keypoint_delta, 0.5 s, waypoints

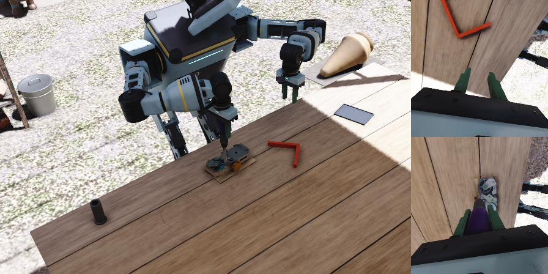R -21 1081 1395, -1 100 0, -70 0 72, 36. L 256 1106 1627, 0 100 0, -69 0 72, 39. Base. Camera 1288, -5 62 78, 100 8 0

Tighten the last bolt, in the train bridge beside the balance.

R499503499493499507507499493 L500500500
